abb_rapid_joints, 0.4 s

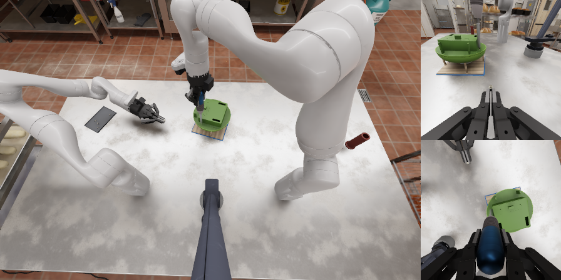R joints 79 29 43 82 -21 77 24, 349 58 270, -1 1 -100, 86 -51 -1, 34. L joints -58 77 -50 101 -2 65 125, 372 267 75, -31 -89 -34, -95 32 5, 2. Camera -98 2 805, 44 1 -90, 3 -100 0
T_ROB_R: MoveAbsJ [79.3,28.9,43.0,81.9,-20.6,76.8,23.8], vmax, fine, tool0;
T_ROB_R: g_MoveTo 33.7;
T_ROB_L: MoveAbsJ [-57.7,77.4,-49.6,100.6,-2.5,65.3,124.6], vmax, fine, tool0;
T_ROB_L: g_MoveTo 1.7;

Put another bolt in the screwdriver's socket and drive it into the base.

T_ROB_R: MoveAbsJ [79.1,29.1,42.9,81.9,-20.6,76.7,23.9], vmax, fine, tool0;
T_ROB_R: g_MoveTo 0.0;
T_ROB_L: MoveAbsJ [-55.6,82.1,-51.1,103.6,-2.4,60.0,127.5], vmax, fine, tool0;
T_ROB_L: g_MoveTo 0.1;
